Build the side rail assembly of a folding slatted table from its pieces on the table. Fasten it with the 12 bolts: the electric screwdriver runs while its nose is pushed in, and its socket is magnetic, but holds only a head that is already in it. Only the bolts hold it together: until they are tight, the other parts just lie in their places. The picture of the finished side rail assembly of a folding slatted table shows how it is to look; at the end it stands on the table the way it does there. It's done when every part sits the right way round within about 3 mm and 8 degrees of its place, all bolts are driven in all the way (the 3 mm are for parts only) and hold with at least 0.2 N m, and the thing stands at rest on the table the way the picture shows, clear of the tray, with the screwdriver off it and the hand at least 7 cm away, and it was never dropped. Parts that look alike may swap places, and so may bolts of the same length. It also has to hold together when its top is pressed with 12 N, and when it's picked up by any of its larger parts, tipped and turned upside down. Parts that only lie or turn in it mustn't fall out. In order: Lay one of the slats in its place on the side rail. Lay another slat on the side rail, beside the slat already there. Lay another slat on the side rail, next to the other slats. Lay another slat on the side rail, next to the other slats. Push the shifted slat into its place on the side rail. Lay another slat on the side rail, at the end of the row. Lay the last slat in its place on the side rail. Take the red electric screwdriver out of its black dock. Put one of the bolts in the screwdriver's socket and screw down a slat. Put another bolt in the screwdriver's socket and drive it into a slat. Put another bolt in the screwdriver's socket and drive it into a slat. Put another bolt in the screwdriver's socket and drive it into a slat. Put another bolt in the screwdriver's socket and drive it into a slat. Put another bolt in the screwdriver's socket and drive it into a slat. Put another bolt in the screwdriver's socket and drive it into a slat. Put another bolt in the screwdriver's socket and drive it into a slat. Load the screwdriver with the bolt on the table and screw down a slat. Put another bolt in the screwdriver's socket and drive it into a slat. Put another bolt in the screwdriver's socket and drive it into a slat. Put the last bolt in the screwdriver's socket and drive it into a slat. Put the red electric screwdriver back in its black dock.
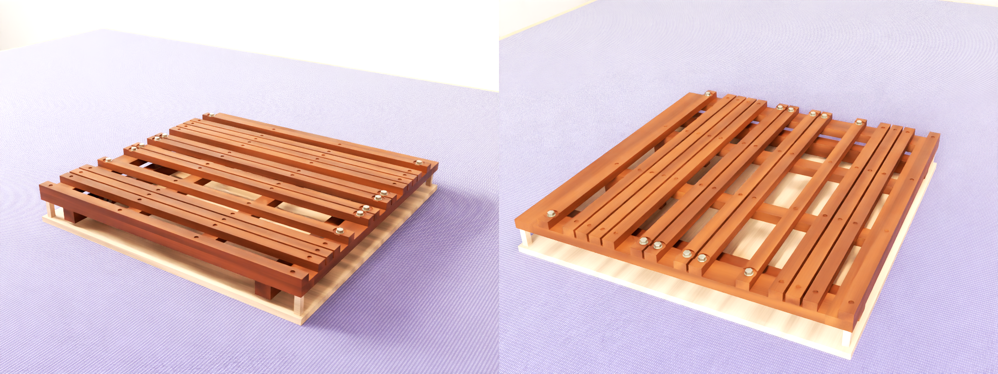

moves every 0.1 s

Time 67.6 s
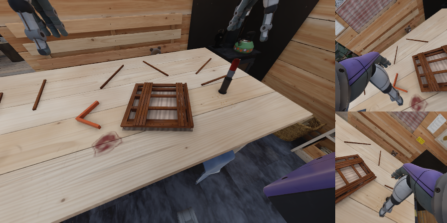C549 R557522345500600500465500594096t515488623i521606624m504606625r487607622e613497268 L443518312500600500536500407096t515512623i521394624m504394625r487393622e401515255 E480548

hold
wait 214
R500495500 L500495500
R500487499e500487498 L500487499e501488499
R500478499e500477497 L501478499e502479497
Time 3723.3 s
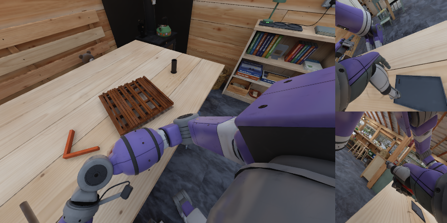C552 R449600214483581444487442420000t566595580i521533566m505532567r489532565e518589300 L369606191487599501402486516052t515499625i515407626m506456574r490460566e402530151 E462552

L500522500
L500512500
hold
hold
hold
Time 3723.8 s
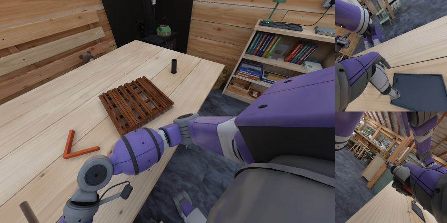C552 R449600214483581444487442420000t566595580i521533566m505532567r489532565e518589300 L369610191486599502402486516052t515499625i515407626m506456574r490460566e401531153 E462552

hold
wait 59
L498501500
L490503501
L482505503
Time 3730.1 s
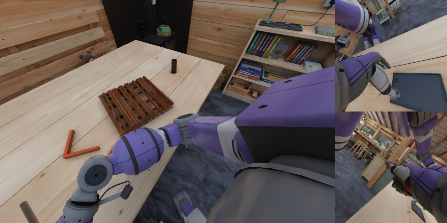C552 R449603215483581444486442420000t566595580i521533566m505532567r489532565e518591300 L367613192486599502402486517052t515499625i515407626m506456574r490460566e399534155 E462552

L477508504
L478510503
L486511501
L494511501
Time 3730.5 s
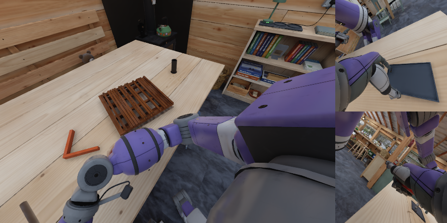C552 R449600214483581444486442420000t566595580i521533566m505532567r489532565e518589300 L360614192487599502402487516052t515499625i515407626m506456574r490460566e396536161 E462552

L496507503
L495502505
L494500507
L493500507
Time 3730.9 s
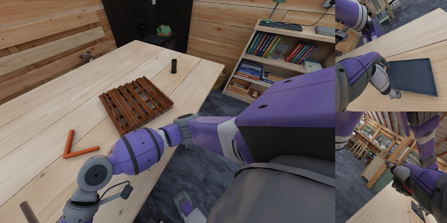C552 R449603215483581444486442420000t566595580i521533566m505532567r489532565e518591300 L357618195487599502402487517052t515499625i515407625m506456574r490460566e395540165 E462552

L493500507i500501500
L493500507
L493500506
L493500506
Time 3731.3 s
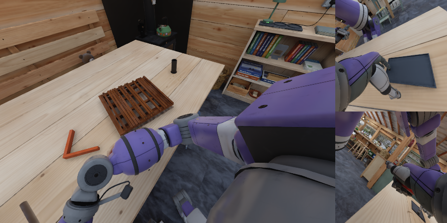C552 R449600214483581444487442420000t566595580i521533566m505532567r489532565e518589300 L354616197487599502402487516052t515499625i515408625m506456574r490460566e393539168 E462552

L493500507
L495499507
L498495505
L502494504
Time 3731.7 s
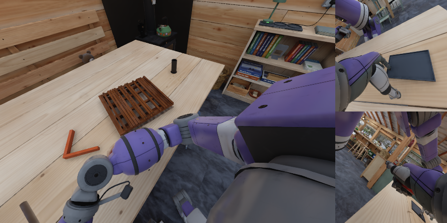C552 R449600214483581444487442420000t566595580i521533566m505532567r489532565e518589300 L352615199486599502402486516052t515499625i515408625m506456574r490460566e393540171 E462552

L506499505
L507503507
L503504504
L499502501
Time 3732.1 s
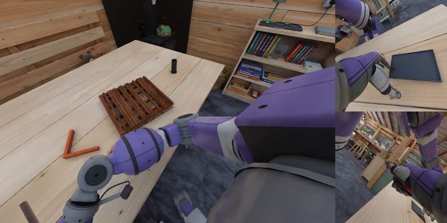C552 R449603215483581444486442420000t566595580i521533566m505532567r489532565e519591300 L354618203486599502402486517052t515499625i515408625m506456574r490460566e392543172 E462552

L496501499
L496500499
L496500499
L497501499
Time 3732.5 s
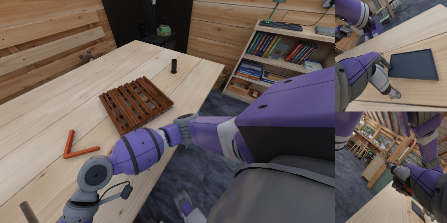C552 R449600214483581444487442420000t566595580i521533566m505532567r489532565e518589300 L353616201486599502402486516052t515499625i515408625m506456574r490460566e392541172 E462552

L496502498
L496503498e498499505
L496503497
L496501496
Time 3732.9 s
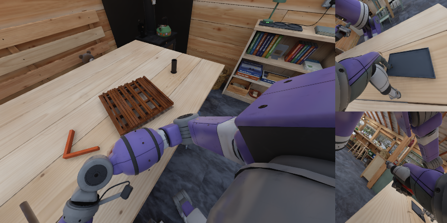C552 R449600214483581444487442420000t566595580i521533566m505532567r489532565e518589300 L351617200486599502402486516052t515499625i515408625m506456574r490460566e392541173 E462552

L496500494
L497500494
L498500494
L499500494
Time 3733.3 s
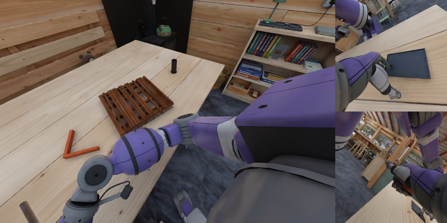C552 R449600214483581444487442420000t566595580i521533566m505532567r489532565e518589300 L350617198486599502402486516052t515499625i515408625m506456574r490460566e392541173 E462552

L499500494
L500500494
L501500493
L502500493
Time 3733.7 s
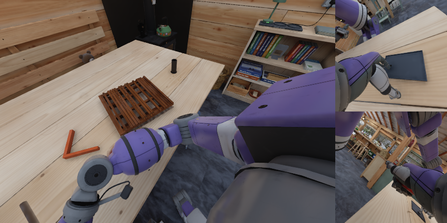C552 R449600214483581444487442420000t566595580i521533566m505532567r489532565e518589300 L350617195486599502402486516052t515499625i515408625m506456574r490460566e392540172 E462552

L503500494
L503500495
L504500496
L503498497
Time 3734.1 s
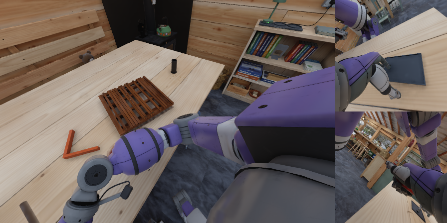C552 R449600214483581444487442420000t566595580i521533566m505532567r489532565e518589300 L351617193486599502402486516052t515499625i515408625m506456574r490460566e393540169 E462552

L501494499
L500490500t500498500i500503498
L503489501500500498500t501495497i501509490
L507491501499500496500t501491490i501513482
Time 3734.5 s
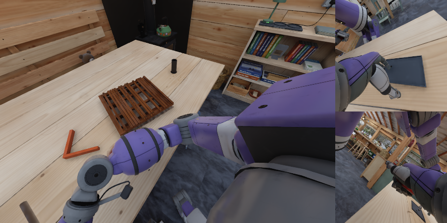C552 R449600214483581444487442420000t566595580i521533566m505532567r489532565e518589300 L352613193487599502402487516047t515497624i515413623m506456574r490460566e393538168 E462552

L509496501499500495500t501489484i501511485
L511499501499500495500t500491485i501509492
L512500501499500495500t500490490i501510498
L512499501499500495500t501489496i501511500
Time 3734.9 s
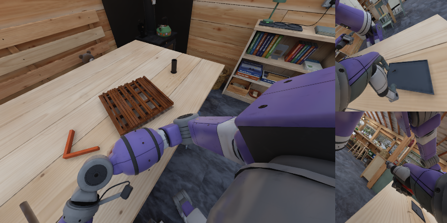C552 R449600214483581444487442420000t566595580i521533566m505532567r489532565e518589300 L356612193493600500402493516029t516485609i516426608m506456574r490460566e394538167 E462552

L511500501500500495500t502490499i501505500
L511500501500500495500t502490500i501505500
L512500501499500494500t501493500
L512500501499500495500i500505500
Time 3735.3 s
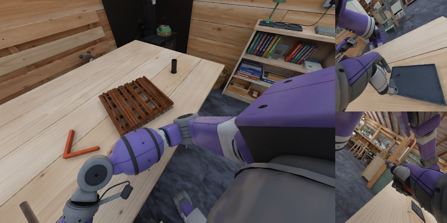C552 R449600214483581444487442420000t566595580i521533566m505532567r489532565e518589300 L362612193502600499401502516011t518471607i518435608m506456574r490460566e394539167 E462552

L510500501499500495500t500494500i500505500
L508500500499500496500t500495500i501505500
L505500500t500500498i501504498r500500499
Lt501493495i502511494m500500497r500500497
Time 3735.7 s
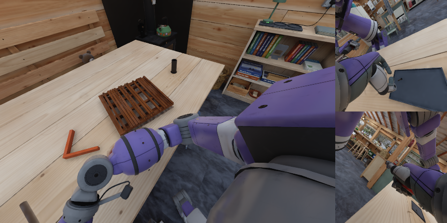C552 R449600214483581444487442420000t566595580i521533566m505532567r489532565e518589300 L365612194507600498402507516002t518466606i519441608m506456574r490460566e394539167 E462552

Lt502485491i503517490
Lm500500497r500500497
Lt501491496i501506497m500500497r500500497
Lt499505503i498493504m500500502r500500503
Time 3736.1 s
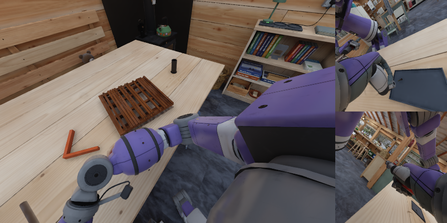C552 R449600214483581444487442420000t566595580i521533566m505532567r489532565e518589300 L365612194507600498402507516000t519460603i520449604m506456570r490460562e394539167 E462552

Lt499505503m500500504
Lt499505503
hold
hold
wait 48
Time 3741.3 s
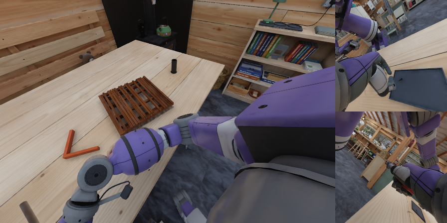C552 R449600214483581444487442420000t566595580i521533566m505532567r489532565e518589300 L365612194507600498402507516000t518464606i518442607m506456574r490460566e394539167 E462552

L500502500
L500507499
L500513498
L500516497
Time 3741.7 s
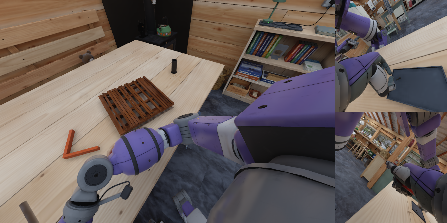C552 R449600214483581444487442420000t566595580i521533566m505532567r489532565e518589300 L365616193507600498402507516000t518464606i518442607m506456574r490460566e394540168 E462552

L500517496
L500514497
L500512498
L499509499
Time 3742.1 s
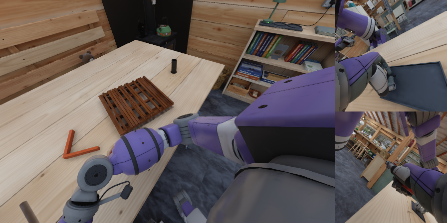C552 R449600214483581444487442420000t566595580i521533566m505532567r489532565e518589300 L365621192507600498402507516000t518464606i518442607m506456574r490460566e394543169 E462552

L500507499
L500506500
L500505501
hold
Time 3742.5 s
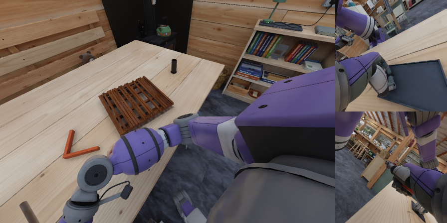C552 R449603215483581444486442420000t566595580i521533566m505532567r489532565e518591300 L365626193507600498402507517000t518464605i519442607m506456574r490460566e393546171 E462552

hold
Li500499501
Lt500502502
hold
Lt499502503
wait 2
Lt499500502i500501501
Lt500500501i500501500
L501504500500500499500t500497499i500504498m500500497r500500498
Lt501495498i501505497r500500497
L501503500m500500497
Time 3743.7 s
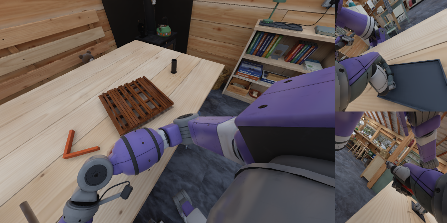C552 R449603215483581444486442420000t566595580i521533566m505532567r489532565e518591300 L365626193507600498402507517000t518461604i519445606m507456572r490460564e393546172 E462552

Lm500500497r500500497
Lt500498500m500500497r500500497
Li500503500m500500497
Lm500500497r500499497
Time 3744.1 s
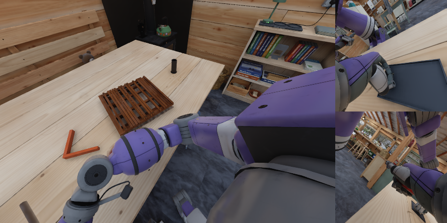C552 R449603215483581444486442420000t566595580i521533566m505532567r489532565e518591300 L365626193507600498402507517000t518459604i519446605m507456569r490460561e393546172 E462552

Lt500498500m500500497
Lt500497499i500503499m500500497r500499497
Lm500500497r500499497
hold
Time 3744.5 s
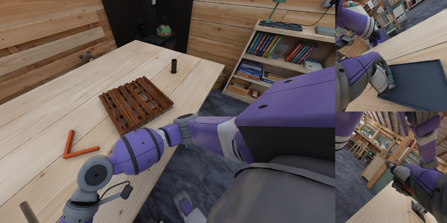C552 R449603215483581444486442420000t566595580i521533566m505532567r489532565e518591300 L365626193507600498402508517000t518460604i519446606m507456565r490458557e393546172 E462552

Lm500499498r500499498
Lr500499499
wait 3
L500501500
L499499500
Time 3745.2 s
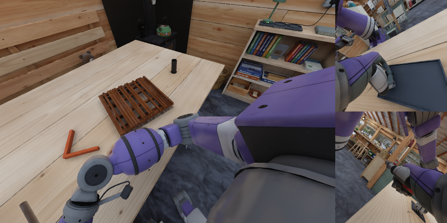C552 R449603215483581444486442420000t566595580i521533566m505532567r489532565e518591300 L365626193507600498402508517000t518460604i519446606m507455563r490457556e393546172 E462552

L499497500i501504499
L500495500
L500493500
L500492500t501495498
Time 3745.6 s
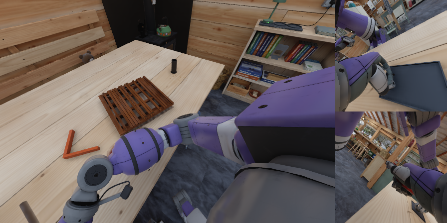C552 R449600214483581444487442420000t566595580i521533566m505532567r489532565e518589300 L365621192507600498402507516000t518460605i520447607m507455563r490457556e393543170 E462552

L500494500i500504498
hold
hold
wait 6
E506499
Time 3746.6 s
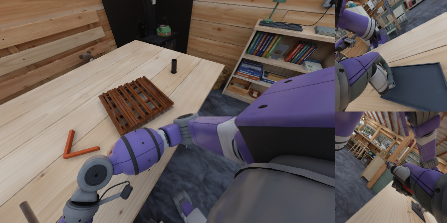C552 R449600214483581444487442420000t566595580i521533566m505532567r489532565e518589300 L365620192507600498402507516000t518459605i519447607m507455563r490457556e394543169 E462552

E526497
E556493
E590489
E620485
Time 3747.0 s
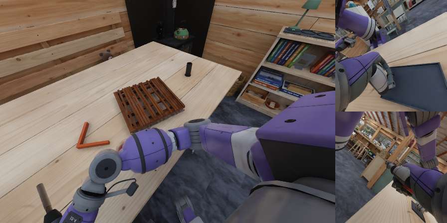C551 R446595222475581447475442423000t566595580i521533566m505532567r489532565e527583296 L360615213507600497405507530000t518459605i519447607m507455563r490457556e385537186 E472551

E643483
E655481
E655481
Li501505497 E644483
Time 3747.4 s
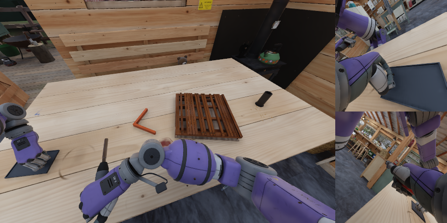C547 R453595251451581468437442448000t566595580i521533566m505532567r489532565e561583270 L375614289504600494436507577000t518459605i519447607m507455563r490457556e382537253 E508546

E622485
E592489
E556493
Lt501495498
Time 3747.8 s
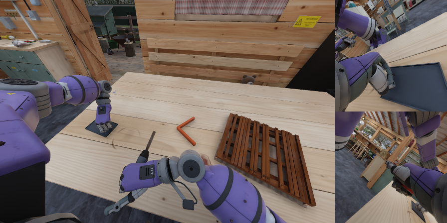C543 R467601274442581497420442486000t566595580i521533566m505532567r489532565e571590238 L418621346501600493482507598000t518459605i519447607m507455563r490457556e407543311 E534543

hold
hold
hold
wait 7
L500499500
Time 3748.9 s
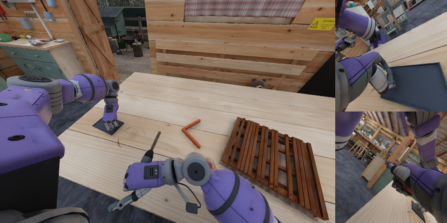C543 R471603275441581501419442491000t566595580i521533566m505532567r489532565e572592232 L426623349500600493488507599000t518459605i519447607m507455563r490457556e412546316 E536543

L500493500
L500485501
L503476500500498500500
L509470500500496501500
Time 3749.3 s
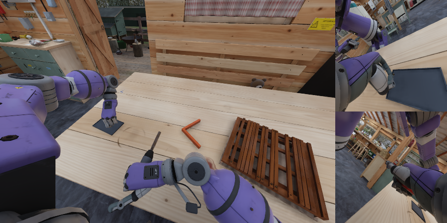C543 R471603275441581501419442491000t566595580i521533566m505532567r489532565e572592232 L427616349500600493486507599000t518459605i519447607m507455563r490457556e410543315 E536543

L519473498500492502500e494487497
L529480496501488503500
L534485495501486504500
L535487494501485504500
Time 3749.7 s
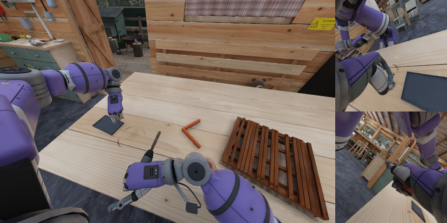C543 R471603275441581501419442491000t566595580i521533566m505532567r489532565e572592232 L439607348496600494470504595000t518459605i519447607m507455563r490457556e408539314 E536543

L536487494501485504500
L534487495501485504500
L535488495501484503500
L534489495502485503500
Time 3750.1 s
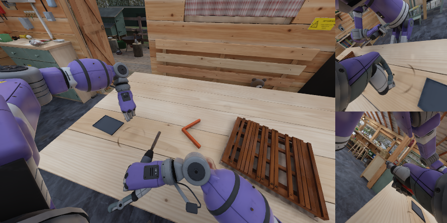C543 R471603275441581501419442491000t566595580i521533566m505532567r489532565e572592232 L452603346492600495452500588000t518459605i519447607m507455563r490457556e408538314 E536543

L534488494502485504500
L534487494502485504500
L533488494502485503500
L533488494502485503500
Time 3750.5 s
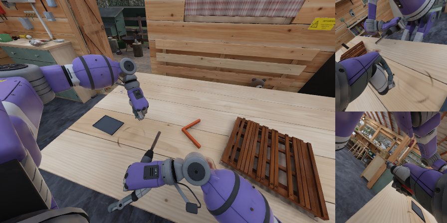C543 R470603275441581501419442491000t566595580i521533566m505532567r489532565e572592232 L468597343486599496432493573000t518459605i519447607m507455563r490457556e410538315 E536543

L533488495502486503500
L533489495503486503500
L533489495503486503500e508496506
L533489494503486503500
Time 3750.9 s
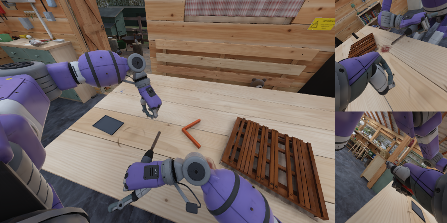C543 R471603275441581501419442491000t566595580i521533566m505532567r489532565e572592232 L480593341482598497420487559000t518459605i519447607m507455563r490457556e413537317 E536543

L532490495503486503500
L531491494503486503500
L531489495504487503500
L530489496504488503500
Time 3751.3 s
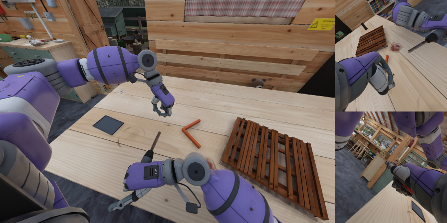C543 R471604275441581501419442491000t566595580i521533566m505532567r489532565e572592232 L493589339478597498411480541000t518459605i519447607m507455563r490457556e418537321 E536543

L525491496503490502500
L518494497502492501500
L509497499
hold
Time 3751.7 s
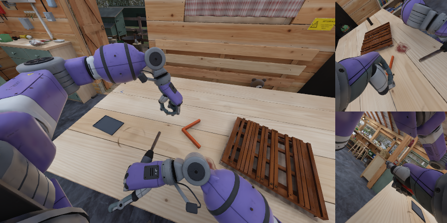C543 R471604275441581501419442491000t566595580i521533566m505532567r489532565e572592232 L501586338476597499408477530000t518459605i519447607m507455563r490457556e423537323 E536543

L500500500
hold
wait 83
R500499501
R502498506502499502500
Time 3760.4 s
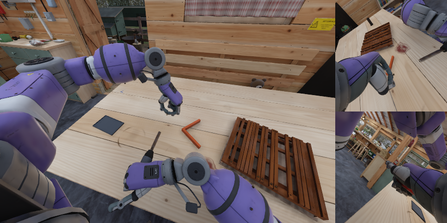C543 R471603275441581501419441491000t566595580i521533566m505532567r489532565e572592232 L501586338476597499408477531000t518459605i519447607m507455563r490457556e423537323 E536543

R504497514503499505500
R506495523504498509500
R508494530506497512500
R509495532506497512500
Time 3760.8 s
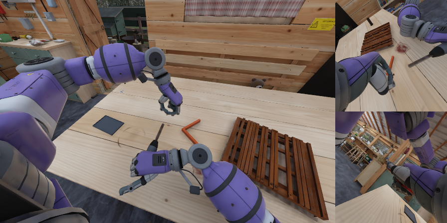C543 R473601285430571503429431484000t566595580i521533566m505532567r489532565e568594233 L501586338476597499408477531000t518459605i519447607m507455563r490457556e423537323 E536543

R509496530505498510500
R507496522503499506500
R504497514
R501498507
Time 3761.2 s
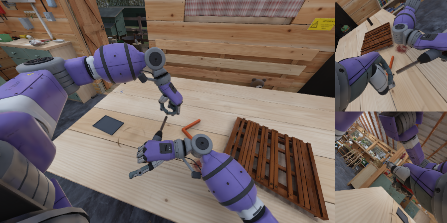C543 R475600294424565504435426481000t566595580i521533566m505532567r489532565e564593237 L501586338476597499408477531000t518459605i519447607m507455563r490457556e423537323 E536543

hold
hold
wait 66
L500500499
L499501497
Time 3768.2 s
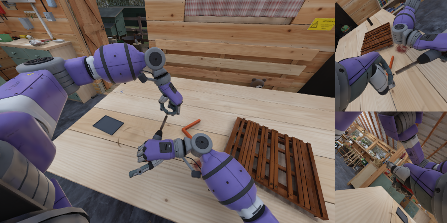C543 R475600294424565504435426481000t566595580i521533566m505532567r489532565e564593237 L501586338476597499408477531000t518459605i519447607m507455563r490457556e423537323 E536543

L499502497
hold
hold
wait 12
L500500499
